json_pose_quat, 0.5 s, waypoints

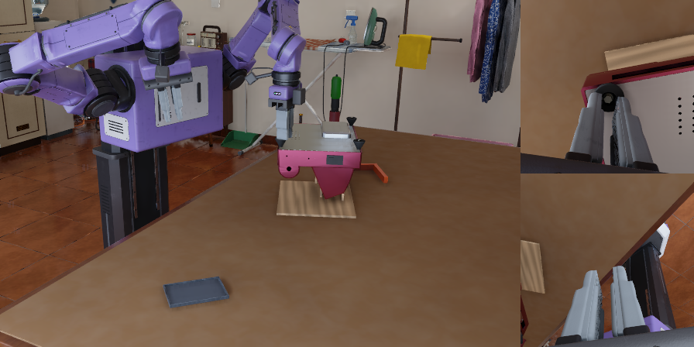R 428 -296 313, -14 26 -95, -55 -83 -15, 14. L 483 14 218, 0 0 -100, -25 97 0, 13. Base. Camera 1325 -1069 587, -61 72 -33, 76 65 1
{"right": {"position": [0.428, -0.296, 0.313], "rotation": [0.108, -0.949, 0.275, 0.106], "gripper": 0.014}, "left": {"position": [0.483, 0.014, 0.218], "rotation": [0.000, 0.127, -0.992, -0.002], "gripper": 0.013}, "base": [0.000, 0.000, 0.000]}

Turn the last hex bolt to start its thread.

{"left": {"position": [0.474, 0.012, 0.224], "rotation": [0.000, 0.262, -0.965, -0.001], "gripper": 0.000}}
